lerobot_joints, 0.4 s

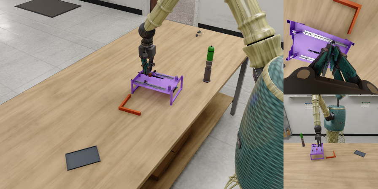R joints 152 29 -23 109 -21 -35 -91, 596 -589 169, 1 0 -100, 96 -29 1, 9. Torso joints 607. Base. Camera 414 646 946, 14 -78 -61, -99 -15 -3
{"j1.pos": 152.0, "j2.pos": 29.2, "j3.pos": -23.1, "j4.pos": 109.0, "j5.pos": -21.2, "j6.pos": -34.7, "j7.pos": -90.7, "grip.pos": 8, "t1.pos": 606.8, "forward.pos": 0.0, "left.pos": 0.0, "turn_left.pos": 0.0}

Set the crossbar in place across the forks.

{"j1.pos": 149.0, "j2.pos": 29.9, "j3.pos": -22.7, "j4.pos": 108.3, "j5.pos": -20.7, "j6.pos": -32.5, "j7.pos": -89.2, "grip.pos": 0, "t1.pos": 606.9, "forward.pos": 0.0, "left.pos": 0.0, "turn_left.pos": 0.0}
